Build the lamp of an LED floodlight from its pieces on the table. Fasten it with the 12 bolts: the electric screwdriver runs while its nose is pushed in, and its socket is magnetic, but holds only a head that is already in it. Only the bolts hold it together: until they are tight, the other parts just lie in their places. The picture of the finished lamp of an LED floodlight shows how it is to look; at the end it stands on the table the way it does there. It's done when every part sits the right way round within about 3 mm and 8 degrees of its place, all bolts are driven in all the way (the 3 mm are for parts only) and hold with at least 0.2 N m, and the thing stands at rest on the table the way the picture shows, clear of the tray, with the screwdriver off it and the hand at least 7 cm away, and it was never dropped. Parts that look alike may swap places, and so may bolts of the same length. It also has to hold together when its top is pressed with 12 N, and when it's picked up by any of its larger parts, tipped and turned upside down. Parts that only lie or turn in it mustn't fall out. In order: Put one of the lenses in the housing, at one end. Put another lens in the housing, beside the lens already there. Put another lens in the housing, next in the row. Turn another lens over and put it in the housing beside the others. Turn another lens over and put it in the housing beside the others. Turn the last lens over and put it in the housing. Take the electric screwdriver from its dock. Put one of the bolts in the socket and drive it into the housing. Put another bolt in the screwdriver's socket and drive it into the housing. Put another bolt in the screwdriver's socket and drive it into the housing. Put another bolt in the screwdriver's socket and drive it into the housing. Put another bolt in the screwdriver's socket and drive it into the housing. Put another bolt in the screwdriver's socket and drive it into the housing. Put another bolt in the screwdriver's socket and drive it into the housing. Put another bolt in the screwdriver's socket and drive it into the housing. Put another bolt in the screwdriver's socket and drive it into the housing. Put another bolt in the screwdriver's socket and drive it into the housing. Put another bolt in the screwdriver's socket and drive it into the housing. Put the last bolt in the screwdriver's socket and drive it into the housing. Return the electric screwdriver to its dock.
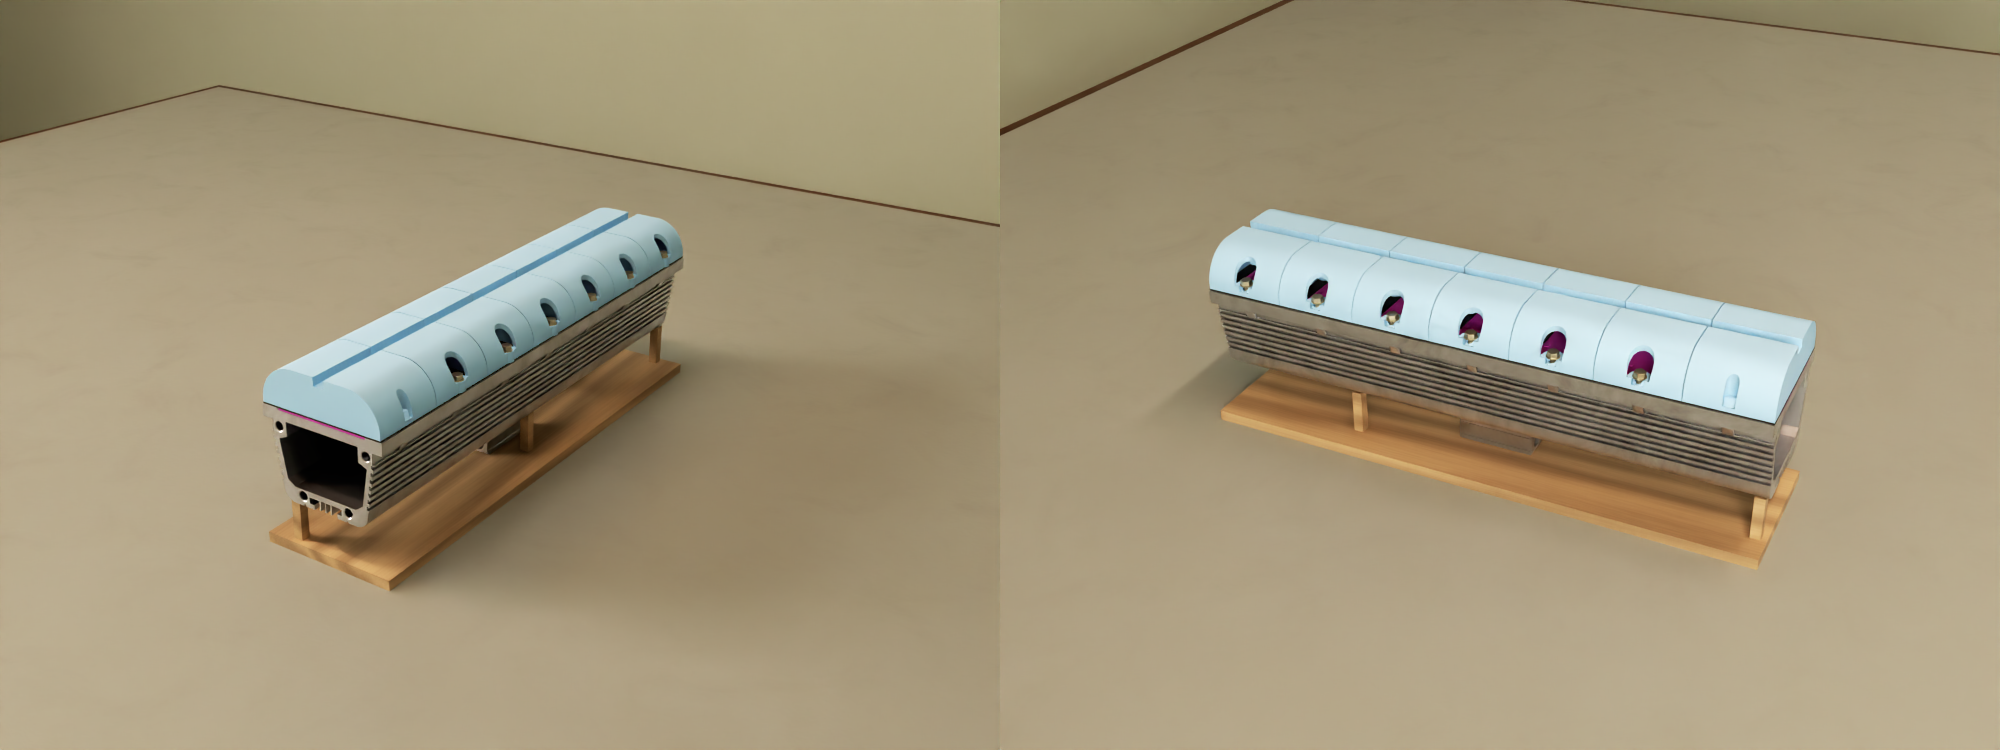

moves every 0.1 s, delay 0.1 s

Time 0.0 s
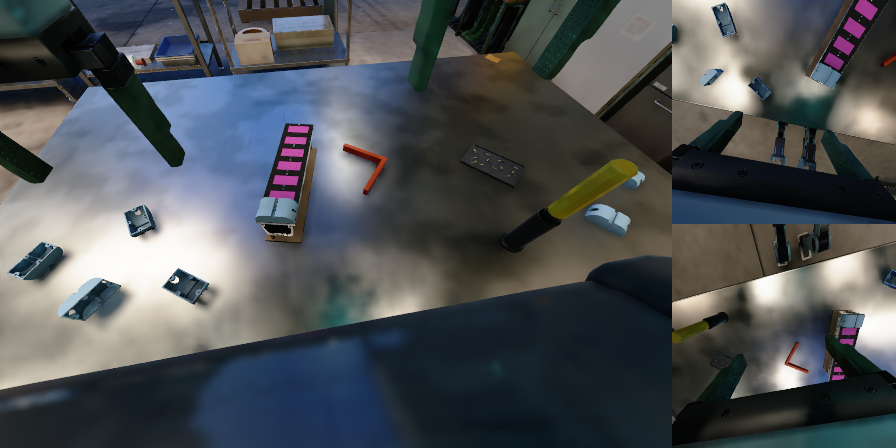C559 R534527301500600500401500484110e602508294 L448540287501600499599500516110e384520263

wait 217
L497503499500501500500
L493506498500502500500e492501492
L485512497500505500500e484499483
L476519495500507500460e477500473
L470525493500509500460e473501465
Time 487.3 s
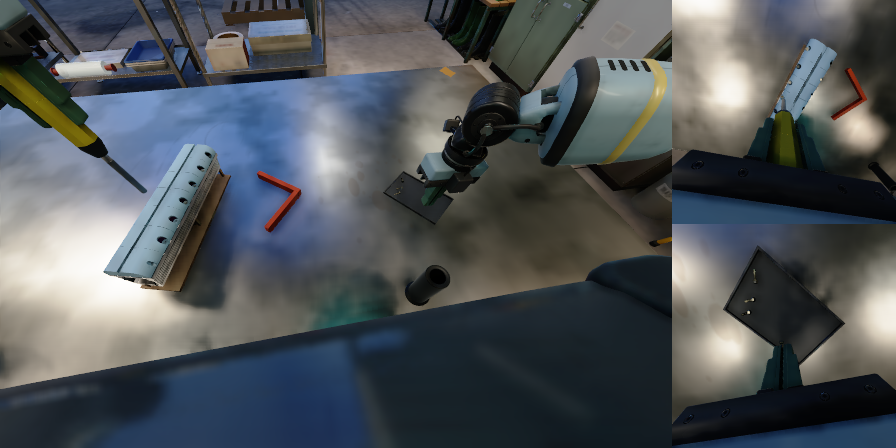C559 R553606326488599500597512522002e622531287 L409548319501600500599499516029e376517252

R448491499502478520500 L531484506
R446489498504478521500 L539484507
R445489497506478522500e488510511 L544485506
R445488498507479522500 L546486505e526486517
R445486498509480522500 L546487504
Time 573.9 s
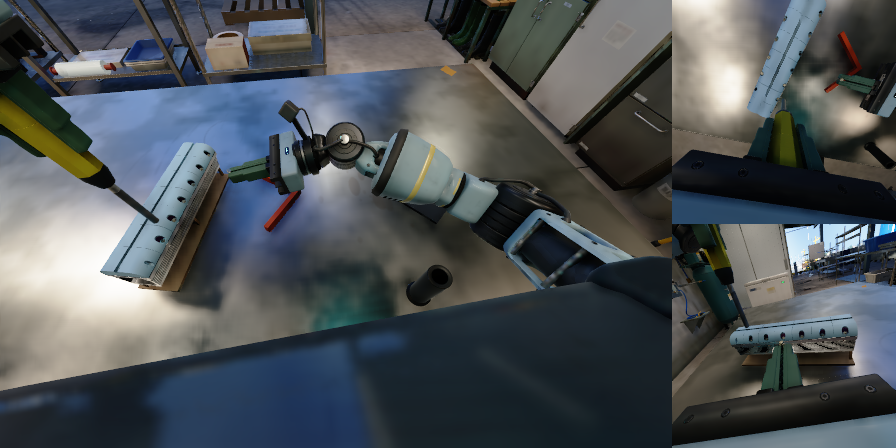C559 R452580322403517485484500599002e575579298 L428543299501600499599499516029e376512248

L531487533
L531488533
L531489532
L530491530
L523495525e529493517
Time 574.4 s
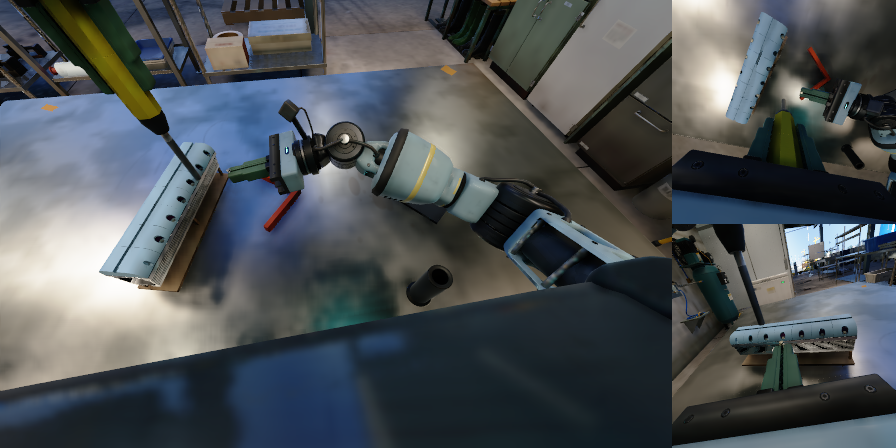C559 R452579322403517485484500599002e575579298 L445535317501600499599499516029e394505264

L515499519
L508501511
hold
hold
hold
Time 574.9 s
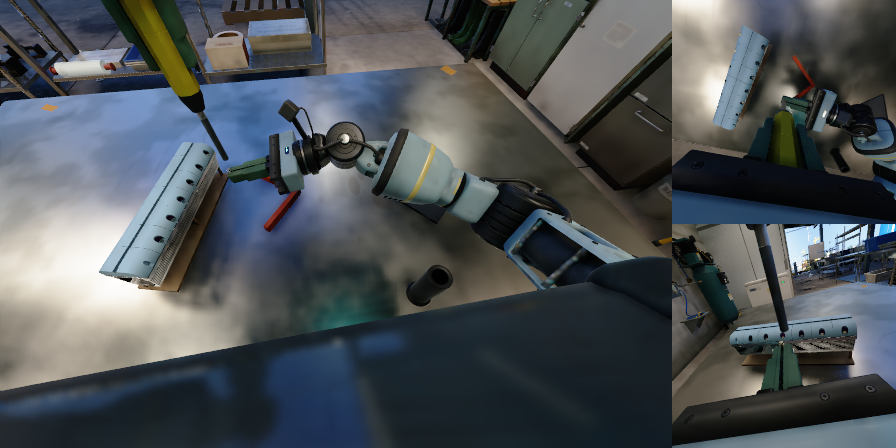C559 R452579322403517485484500599002e575579298 L452535325501600499599499516029e404504270

L500500500
hold
hold
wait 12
L500499499
L500501496
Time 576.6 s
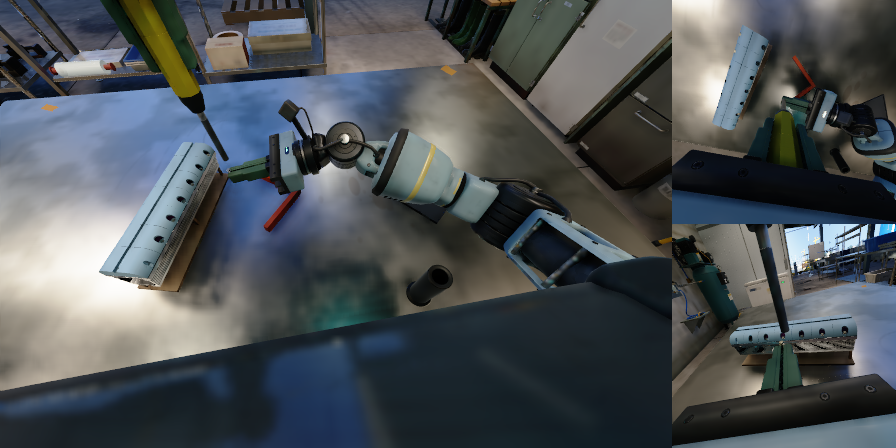C559 R452579322403517485484500599002e575579298 L452535325501600500599499516029e403504270

L500504494
L500506495
L500507497
L500506499
L500505499
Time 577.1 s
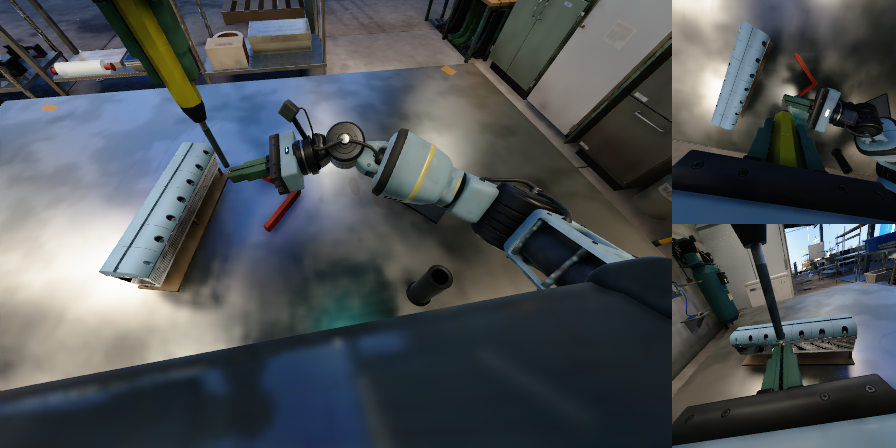C559 R452579322403517485484500599002e575579298 L452538323501600500599499516029e401505270

L500505499
L500504500
L500504500
L500504500
L500503500
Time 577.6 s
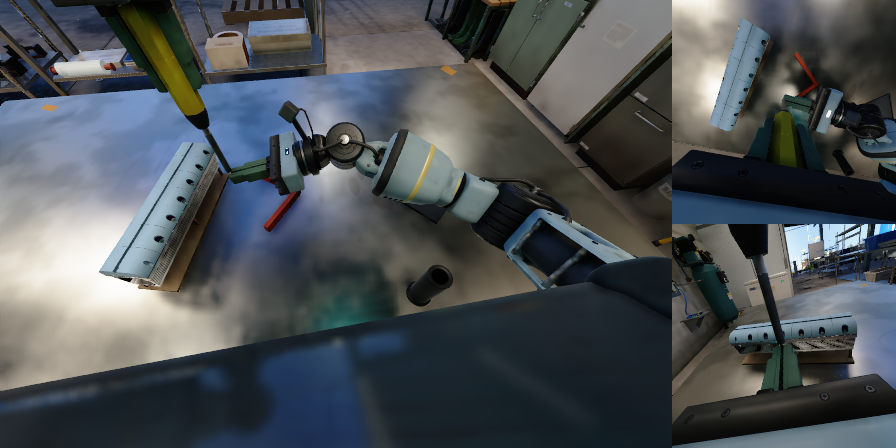C559 R452580322403517485484500599002e575579298 L452540323501600500599499516029e400506270

L501504500
L501504500
hold
hold
L500501500
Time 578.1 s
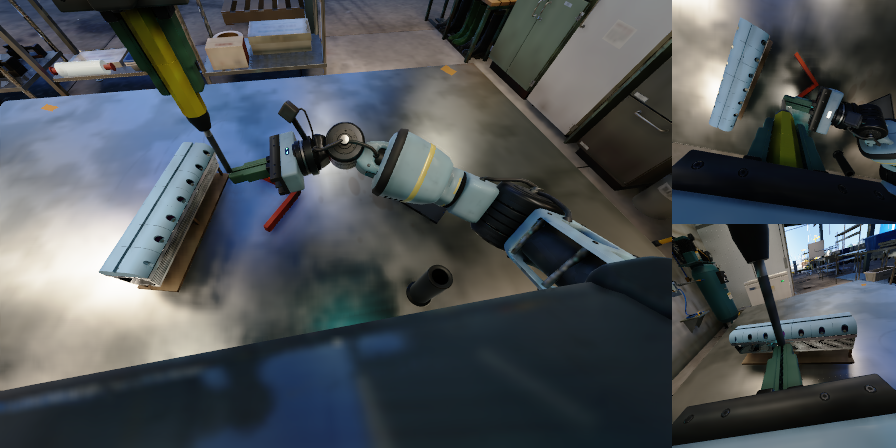C559 R452580322403517485484500599002e575579298 L452541323501600500599499516029e400507270

L499499500
L499497500
hold
hold
hold
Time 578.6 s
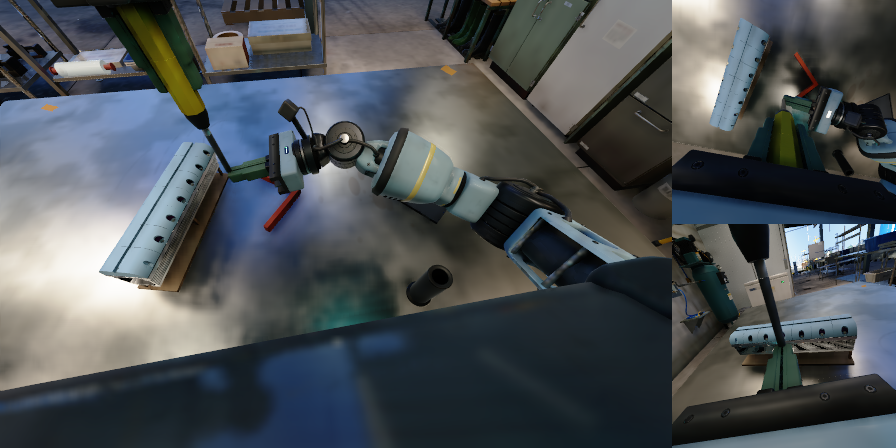C559 R452579322403517485484500599001e575579298 L452540323501600499599499516029e400506270

R500500500500500501500
hold
hold
hold
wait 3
R501499499
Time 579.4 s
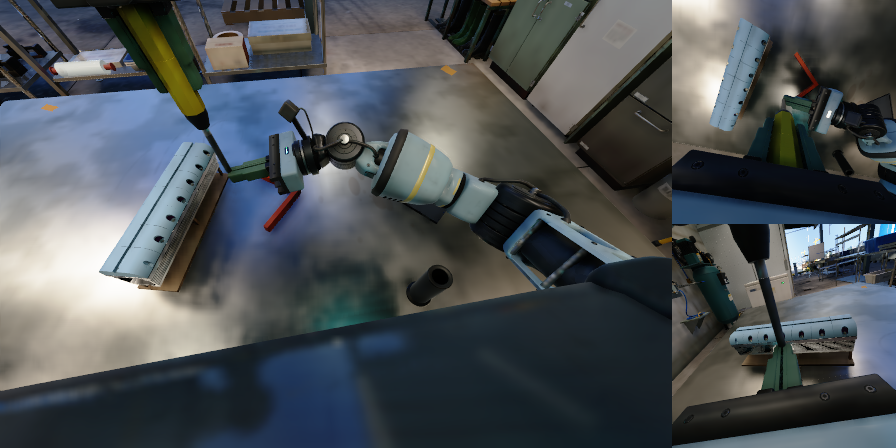C559 R452579322403516485484499599001e575580298 L452540323501600499599499516029e400506270

hold
hold
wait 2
R500500500500500500514
R500500500500500500509
hold
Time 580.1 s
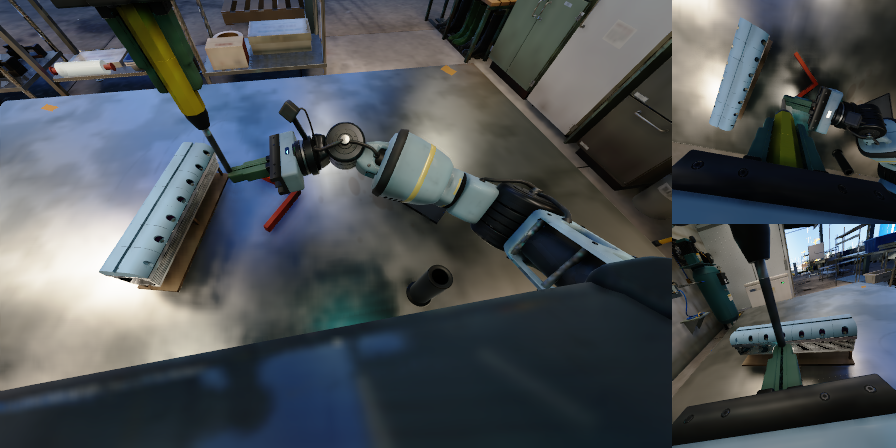C559 R452579322403516485485500599002e575579298 L452540323501600499599499516029e400506270

hold
R502500500 L500498500
R505500501 L498497499
R512499502500500498500 L494496497
R520497504501500495500 L487496494
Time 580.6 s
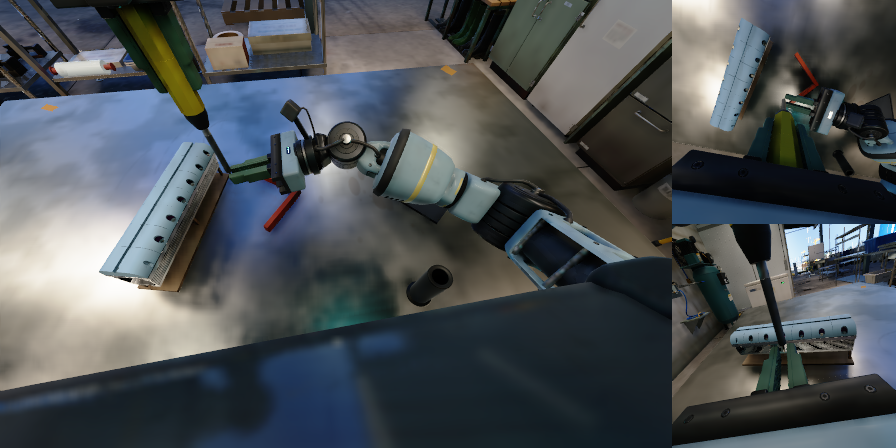C559 R453579322403516485485499599010e576579298 L452540323501600500599499516029e400506270

R529495505502500491500 L480496489e482498487
R537494506503500486500 L473498482
R543493507503500482540 L467501477
R546493507503499478540 L462504473
R548492508504499477540 L460502472
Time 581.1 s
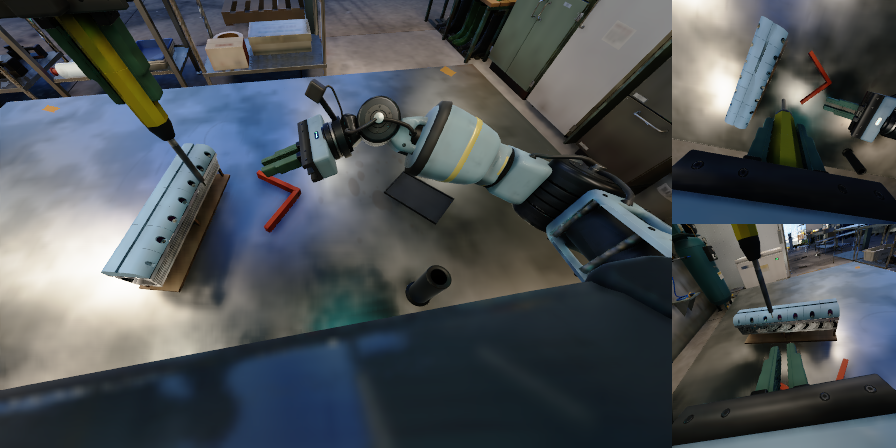C559 R470577325408537486485499599011e590567300 L439540316501600500599499516029e389508262

R548492508504500477534 L461502472e471507467
R549493507504500477500e519460499 L464503473
R549493507504499476500 L465504473
R549492508503499476500 L468505476
R548492507503500476500 L475508482
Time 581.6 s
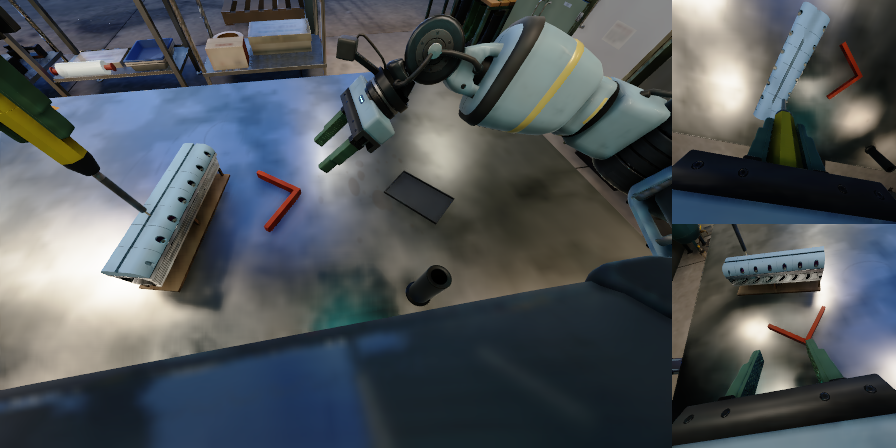C559 R497573329432573490484498599060e602545300 L418543301501600500599499516029e372513244

R549490508504500477500 L485506489
R552488510504500477500 L493503496
R553488511504500476500e505474495 L498501499
R552489510504499476500 Le500500500
R548490508503499478500e503480496
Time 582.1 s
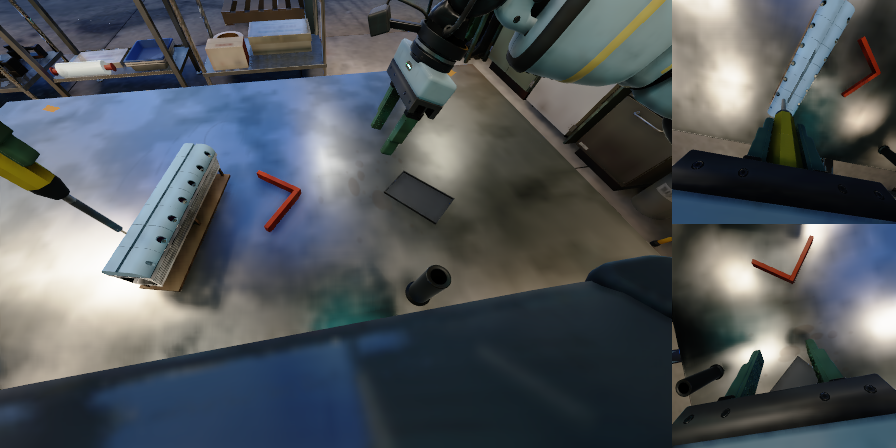C559 R525568334469595496485499599060e607532298 L410547296501600500599499516029e367518237

R541493506502500481500 Le501502501
R530492505502500486500e501487497
R519499502501500491500
R509496502501499495500
L500500500
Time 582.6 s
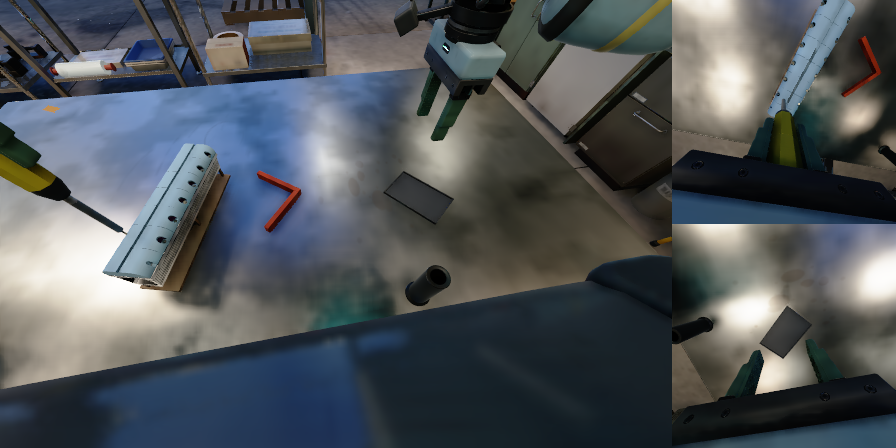C559 R544564337498600501484499599060e609525296 L411546296501600500599499516029e367518237

R500500500
hold
hold
hold
hold
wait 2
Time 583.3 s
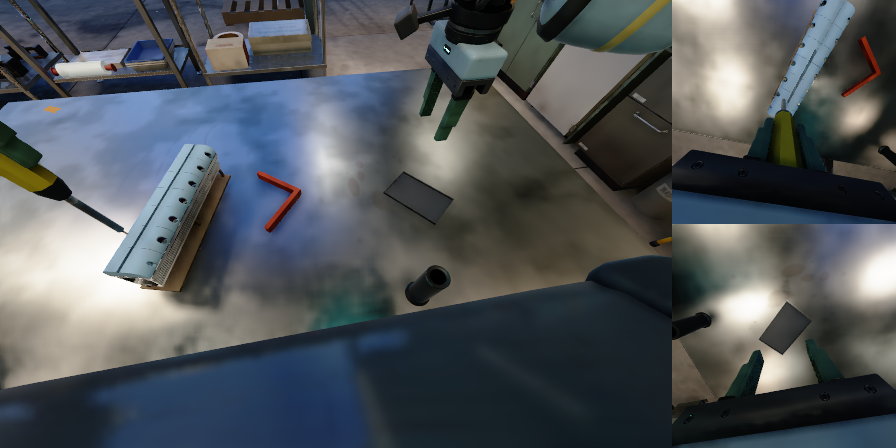C559 R545564337500600500484500599060e608525296 L411547296501600500599499516029e367518237

hold
hold
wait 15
L499499500
L496500500
L493501501
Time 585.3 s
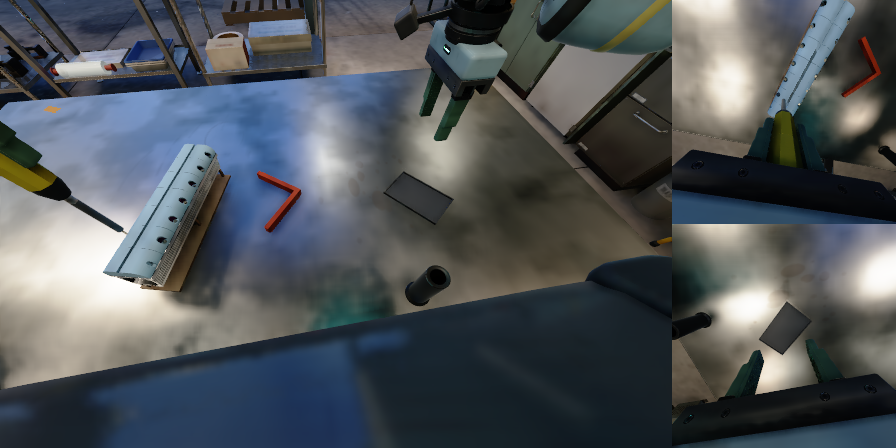C559 R545564337500600500484500599060e608525296 L410547296501600500599499516029e367518237

L490502501
L490504500
L494507500
L499509500
L501508501
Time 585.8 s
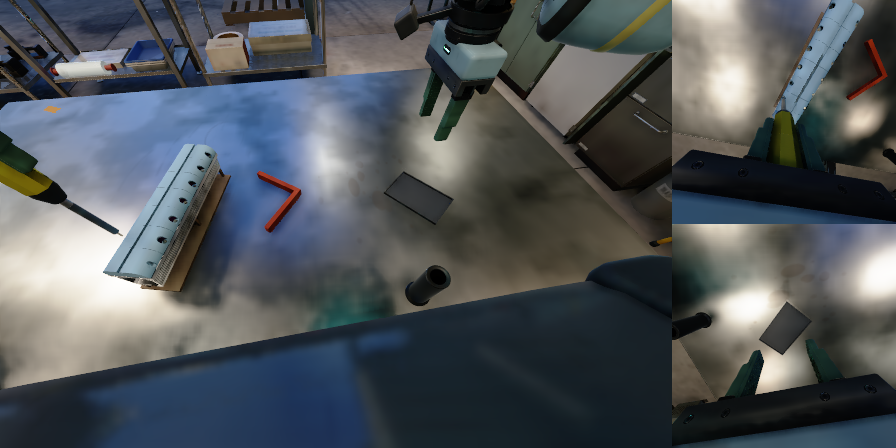C559 R545564337500600500484500599060e608525296 L406550296501600500599499516029e366520235

L500506501
L500504500
L500502499
L500501500
hold
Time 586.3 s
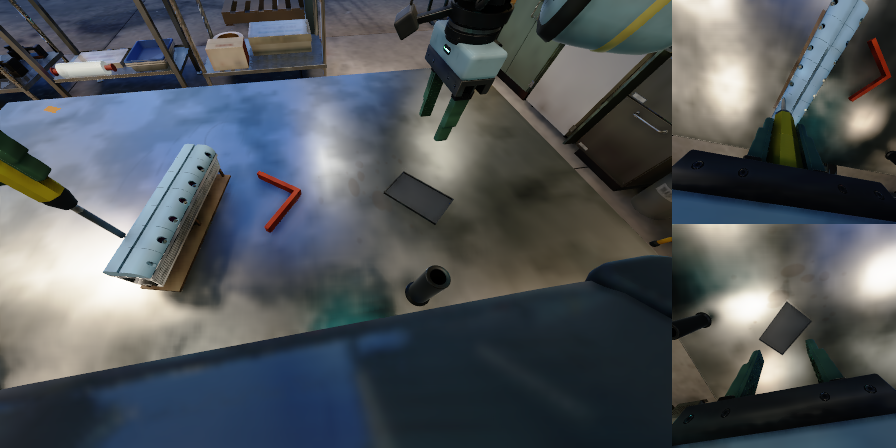C559 R545564337500600500484500599060e608525296 L406553296501600500599499516029e366521235

L499500500
L499501500
hold
hold
L500502500
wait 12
L500500501
L500499501
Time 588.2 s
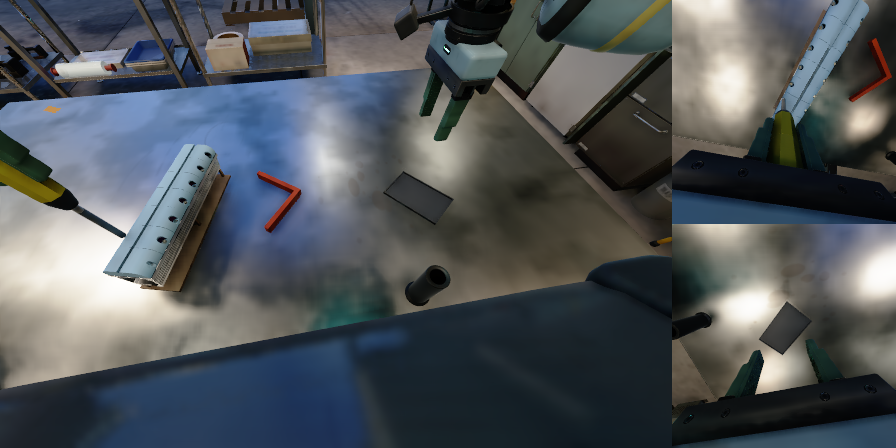C559 R545564337500600500484500599060e608525296 L406553297501600500599499516029e365521235

L500498501
L499498500
hold
L500499499
hold
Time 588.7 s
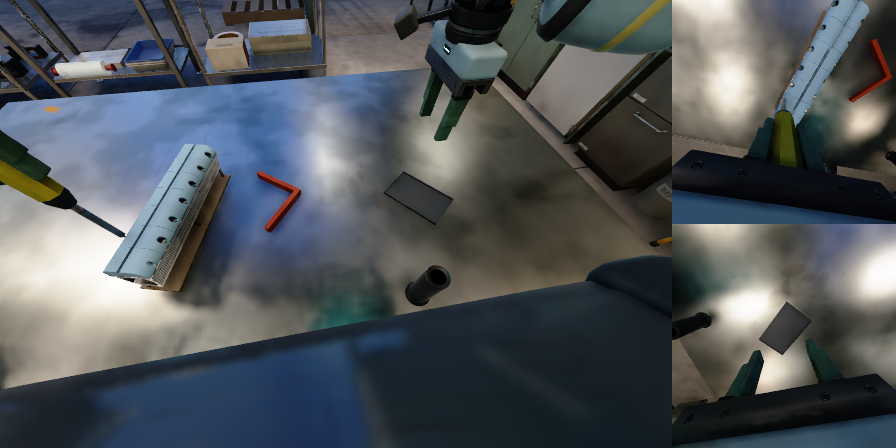C559 R545564337500600500484500599060e608525296 L406553297501600500599499516029e366521235

L501500500
L501501500
hold
L500501500
hold
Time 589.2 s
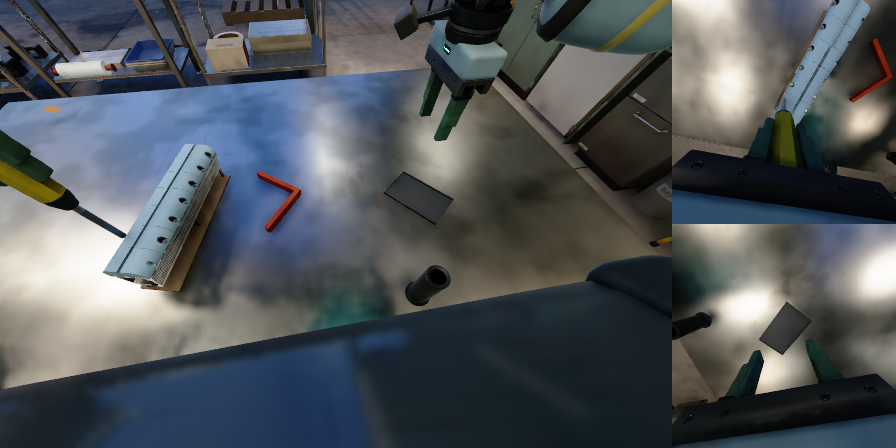C559 R545564337500600500484500599060e608525296 L406553297501600500599499516029e366522235

hold
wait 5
L500501501
L501502501
L501503500
L500504500
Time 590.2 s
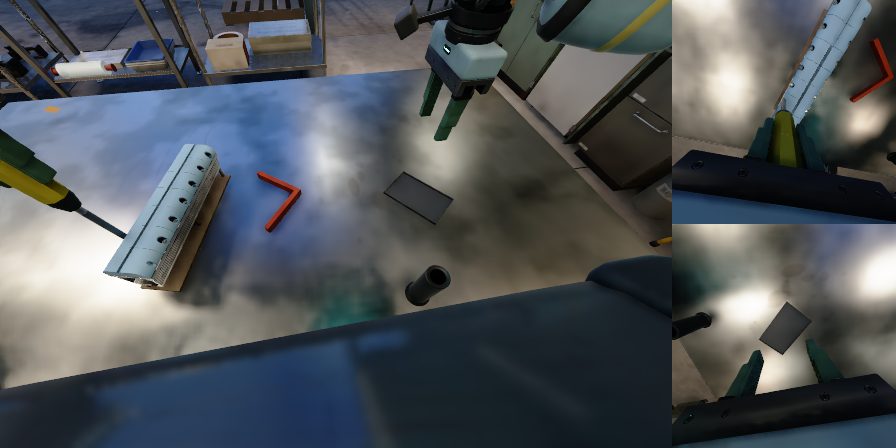C559 R545564337500600500484500599060e608525296 L406554297501600499599499516029e366522235

L500505500
L500506500
hold
L500504500
L500504500
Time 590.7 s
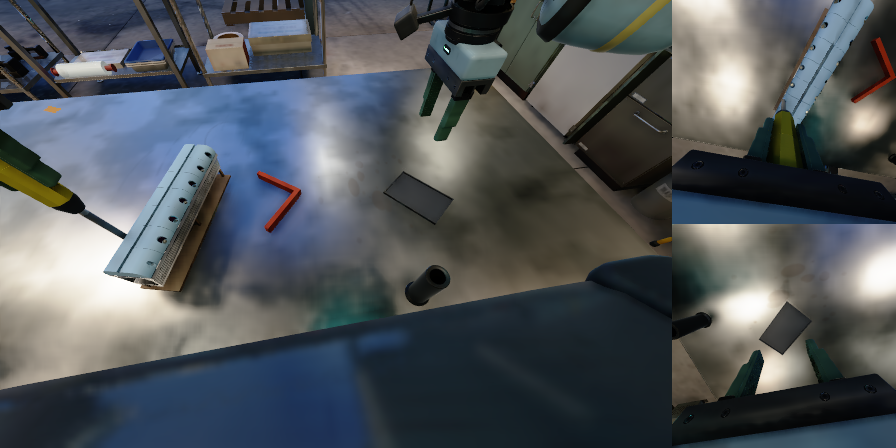C559 R545564337500600500484500599060e608525296 L406556297501600500599500516029e365523235

hold
hold
L500504500
hold
L500505500
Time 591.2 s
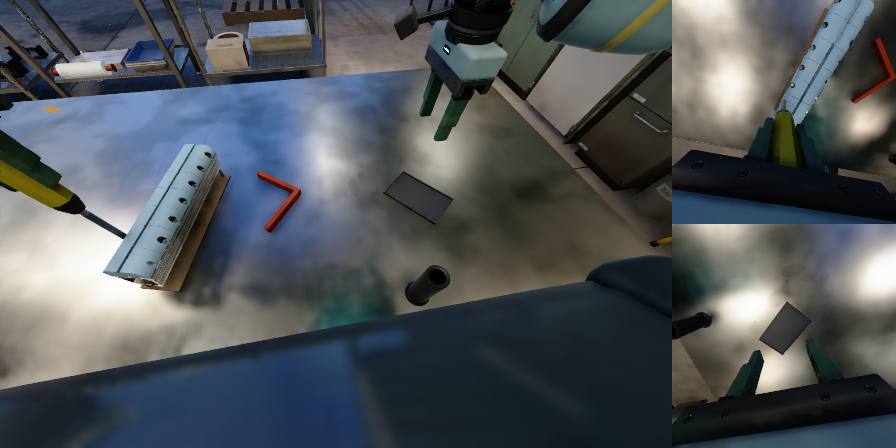C559 R545564337500600500484500599060e608525296 L406556297500600500599500516029e365523235

hold
hold
hold
hold
hold
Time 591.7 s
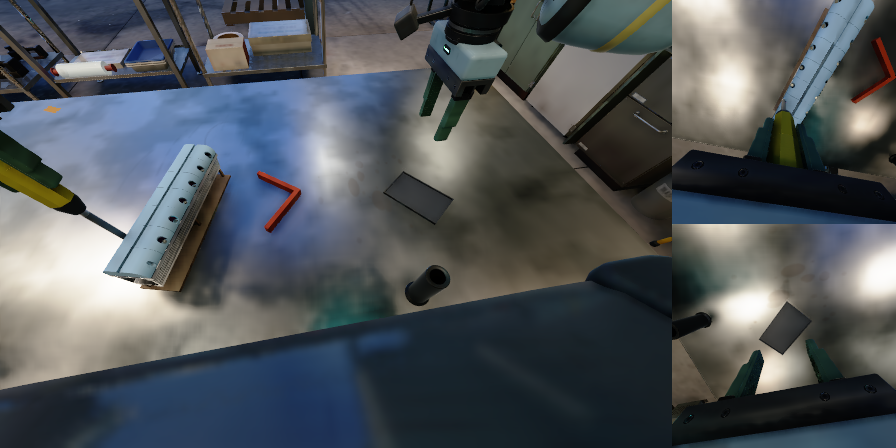C559 R545564337500600500484500599060e608525296 L406556297500600500599500516029e365523235

hold
hold
hold
L501504500
hold
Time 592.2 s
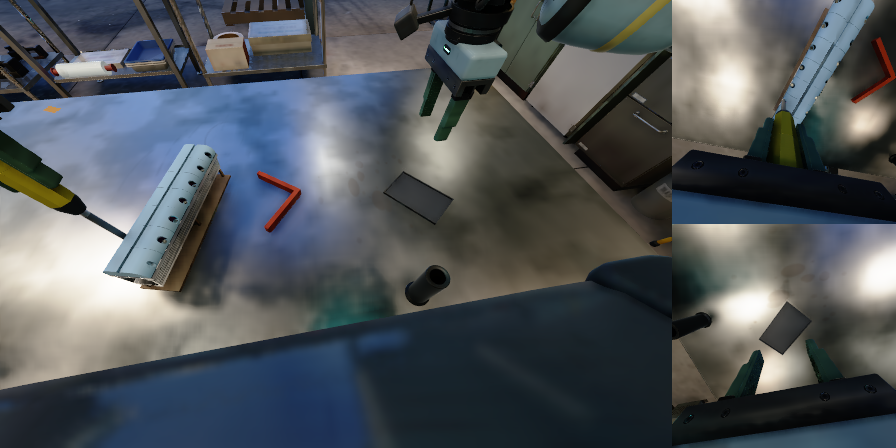C559 R545564337500600500484500599060e608525296 L406556297501600500599499516029e365523235

hold
hold
hold
hold
L500504500500500499500
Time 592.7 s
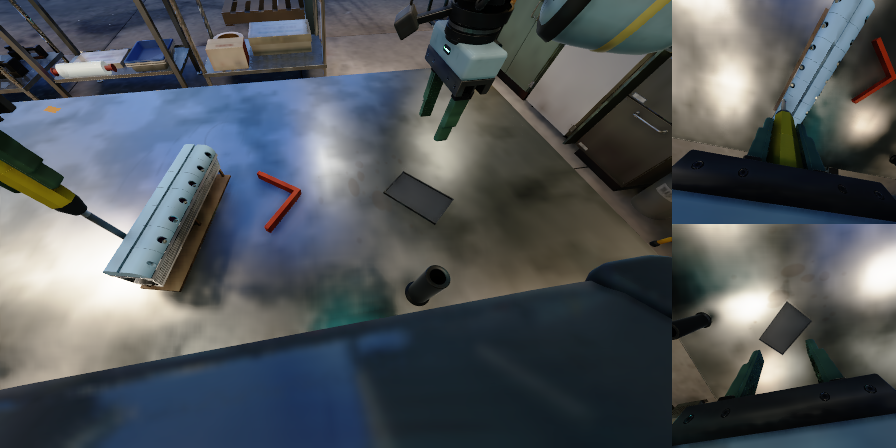C559 R545564337500600500484500599060e608525296 L406556297500600500599500516029e365523235

hold
hold
L500503501
hold
hold
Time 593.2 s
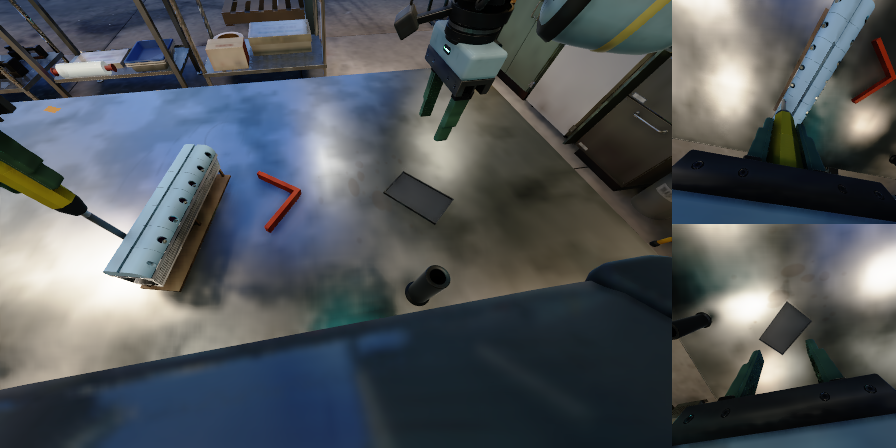C559 R545564337500600500484500599060e608525296 L406557297500600500599500516029e365523235

hold
L500503501
L500503502
hold
hold
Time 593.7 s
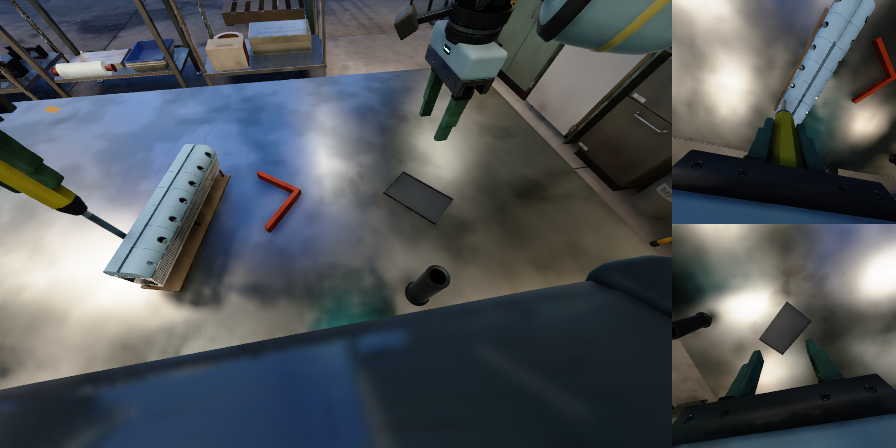C559 R545564337500600500484500599060e608525296 L406557297501600499599499516029e365523235

L500504501
hold
L500504500
hold
hold
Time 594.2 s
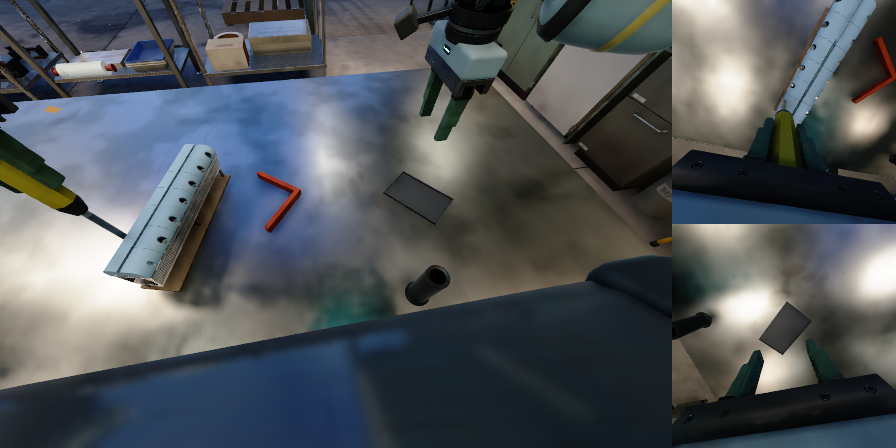C559 R545564337500600500484500599060e608525296 L406557297501600500599499516030e365523235

hold
hold
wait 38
L500503500
L500500501
L500497501
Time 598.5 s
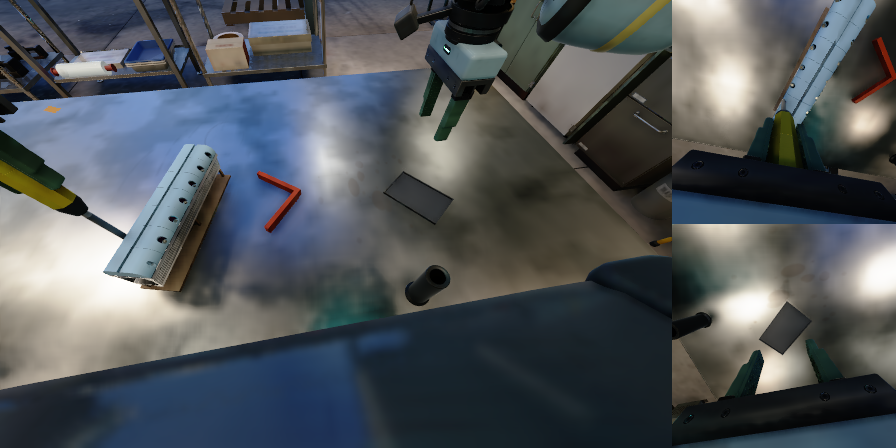C559 R545564337500600500484500599060e608525296 L406557297501600500599499516030e365523235

L500492501
L500486500
L501478500e503489501
L502475500
L505473499
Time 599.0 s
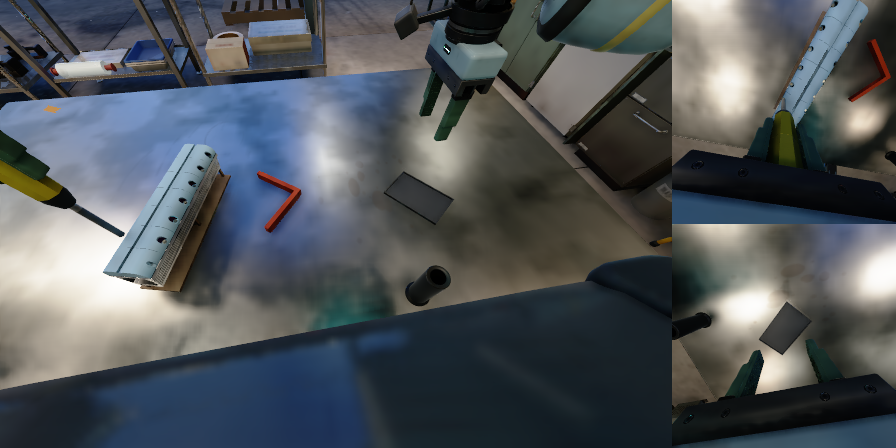C559 R545564337500600500484500599060e608525296 L406551297501600500599499516030e366521235

L508472497
L508474496
L508478496
L506486497
L503493498
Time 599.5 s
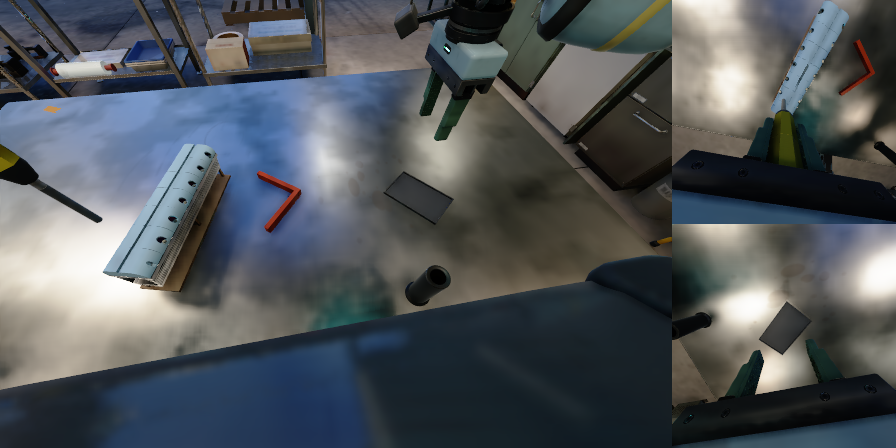C559 R545564337500600500484500599060e608524296 L409537295501600500599499516030e369515238

L501497499
L500498500
hold
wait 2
B497498500
B490492500
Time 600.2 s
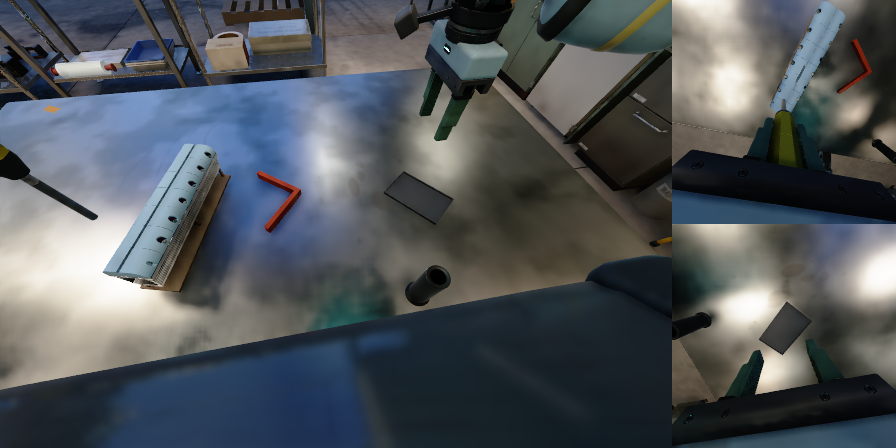C559 R545564337500600500484500599060e608524296 L410536295501600500599499516030e369514238

B479485500
R503499498 B469477500
B462472500
B459469500
B459469500
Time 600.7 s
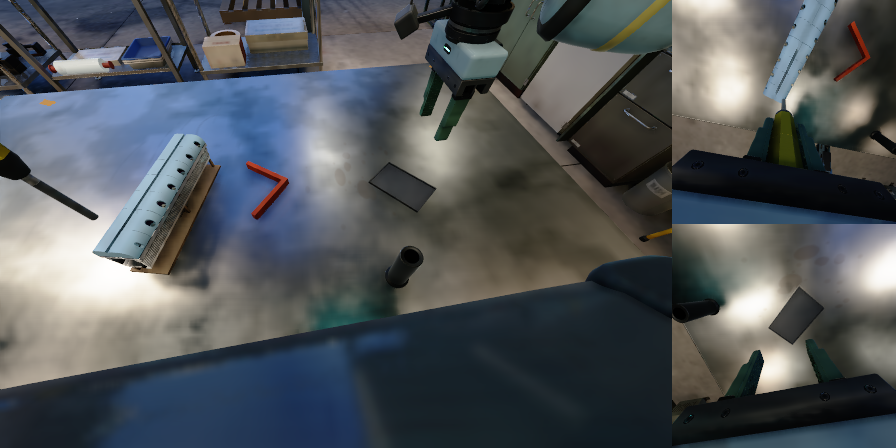C559 R545564337500600500484500599060e608524296 L410536295501600500599499516030e369514238

B461472501
B467476501
B476482500
B487490500
hold
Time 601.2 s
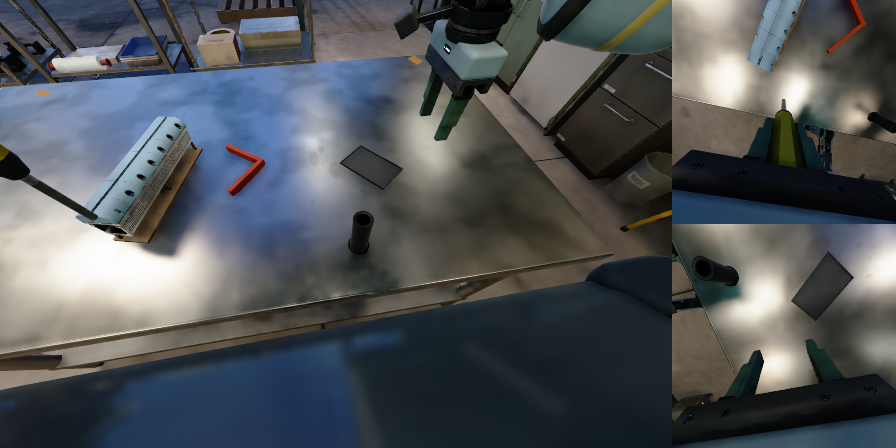C559 R545564337500600501484499599060e608525297 L410535295501600500599499516030e369514239

hold
hold
hold
hold
hold
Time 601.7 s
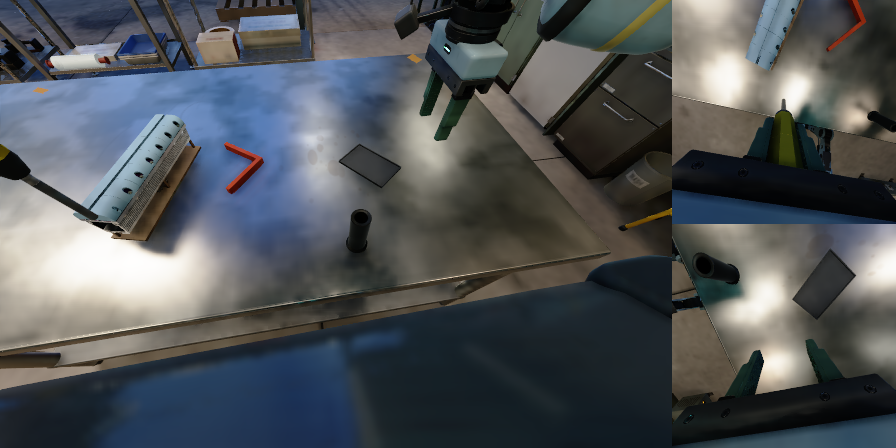C559 R545564337500600500484500599060e608524296 L410536295501600500599499516030e369514238

hold
hold
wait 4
L505500500
L511500500
L522501501
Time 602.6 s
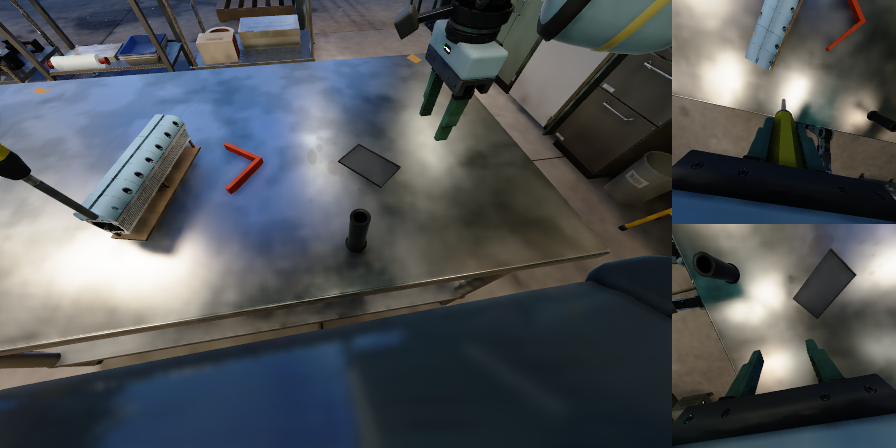C559 R545564337500600500484500599060e608524296 L411536295501600500599499516030e369514239

L532501502
L541501505
L547501508e520487525
L550503508
L549504507
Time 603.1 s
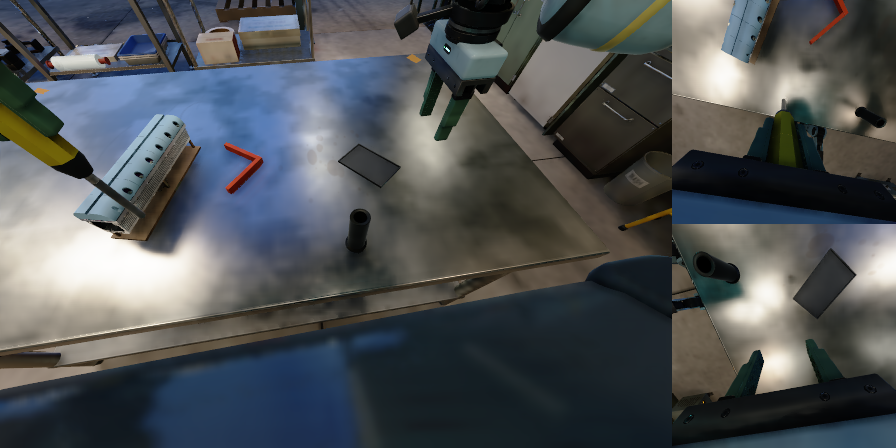C559 R545564337500600500484500599060e608525296 L429537297501600500599499516030e376510248

L549503505
L549501503e529488524
L550500503
L551499504
L551501506e539490522
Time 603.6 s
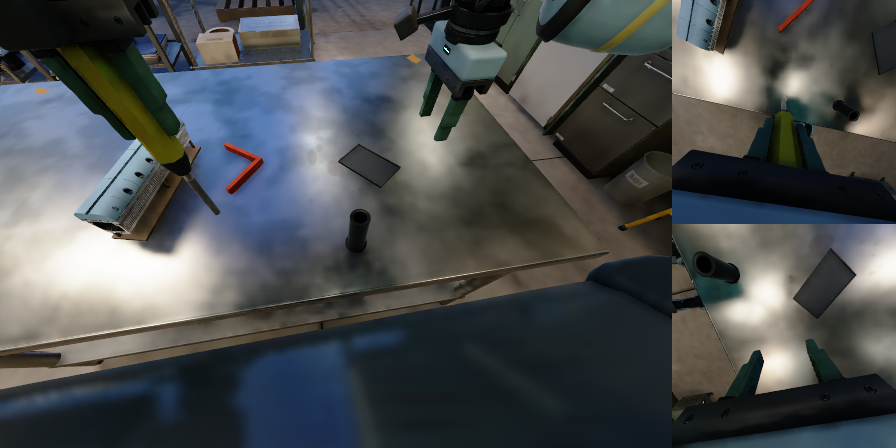C559 R545564337500600500484500599060e608525296 L457539299501600500599499516030e392504263

L550505507
L549505506
L548504505e541494517
L550503506
L551503506
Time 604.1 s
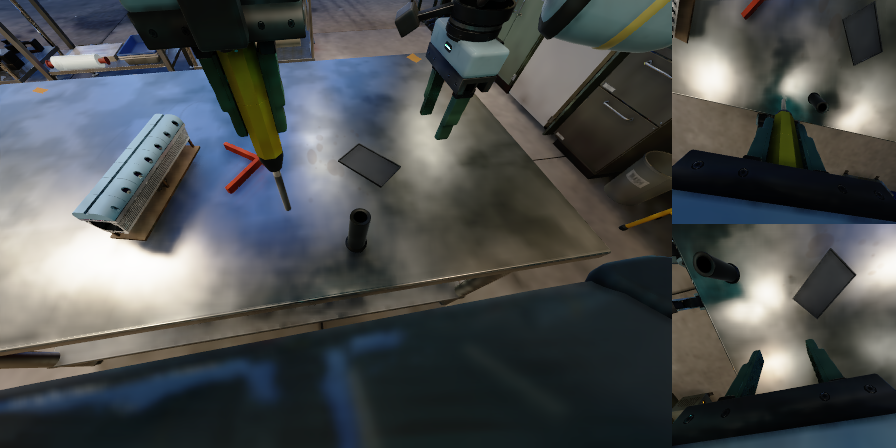C559 R545564337500600500484500599060e608524296 L484541302501600499599499516030e414500274

L548503505e545498510
L543502505
L534504505
L525506504500500500500
L514506503
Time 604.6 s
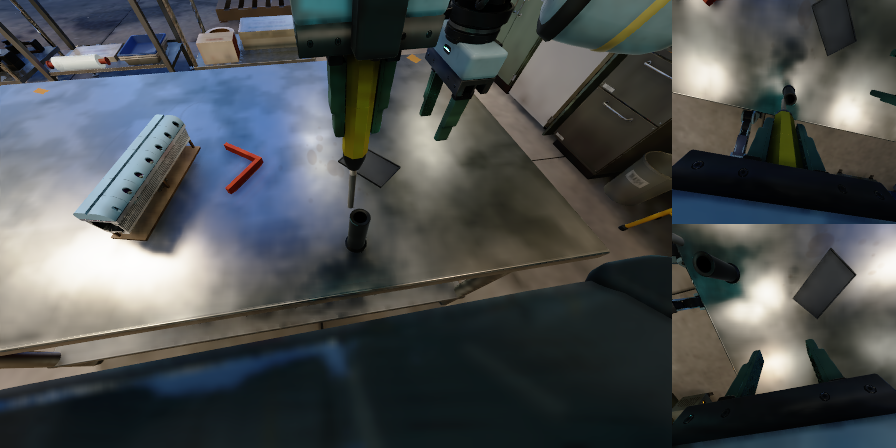C559 R545564337500600500484500599060e608525296 L509543305501600499599500516030e437500279

L506504501
hold
L499500500
hold
L500499500
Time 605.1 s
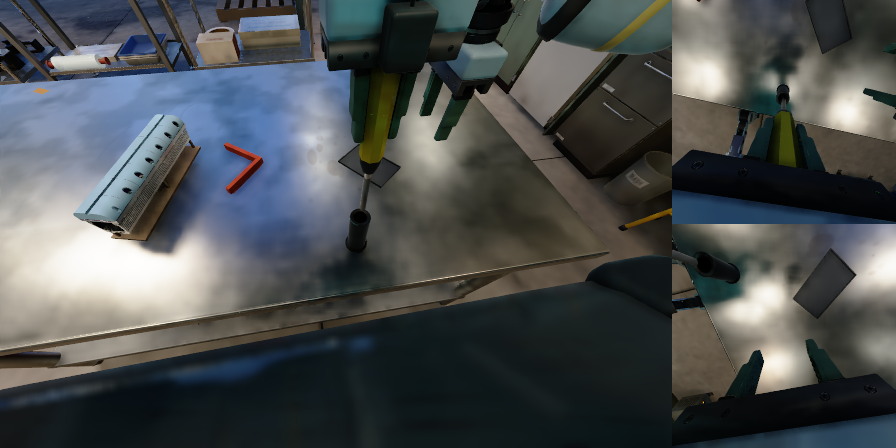C559 R545564337500600500484500599060e608525296 L513545306501600499599500516030e441501280

hold
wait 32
L500500500
L499503499
L499510498e497501500
L500517498
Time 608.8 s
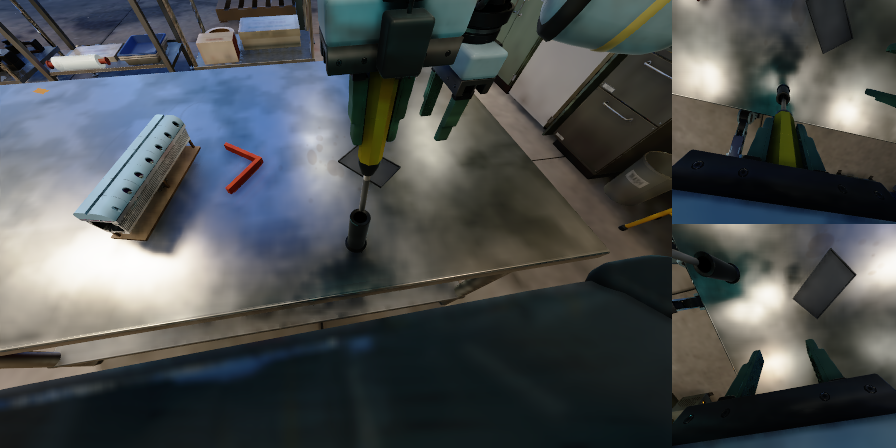C559 R545564337500600500484500599060e608524296 L513547305501600499599500516030e441502280

L500525499
L500532500
L499535500
L500534500e497514506
L500530500
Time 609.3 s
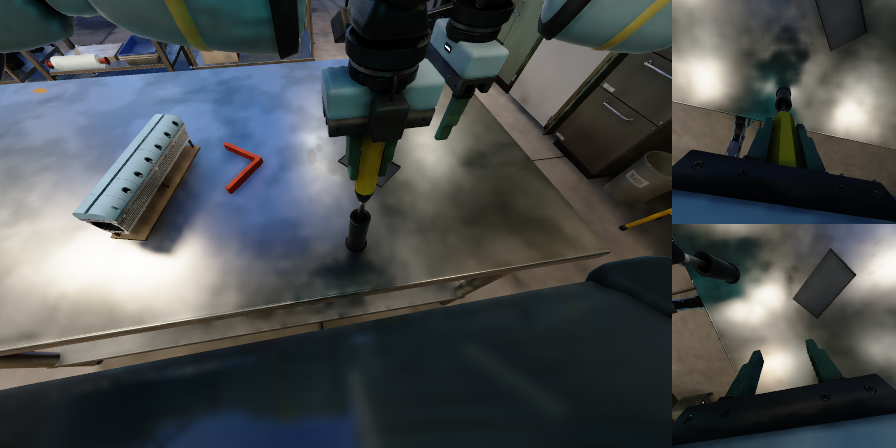C559 R545564337500600500484500599060e608524296 L513563305501600499599500516030e439508282

L500524500
L499517500
L499508500
L500504499
L500503499
